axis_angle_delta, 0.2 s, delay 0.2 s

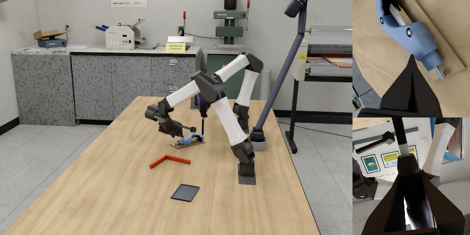R 268 -29 174, -12 98 -16, -99 -12 0, 29. L 367 26 50, -17 -72 -67, 37 58 -73, 0. Camera 153 1757 693, 13 -95 -30, -99 -14 0

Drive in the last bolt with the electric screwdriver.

right position: 0.0 0.1 -0.4; rotation: -0.95 0.24 -0.21 0.5; gripper: 1.9
left position: 0.0 0.0 0.0
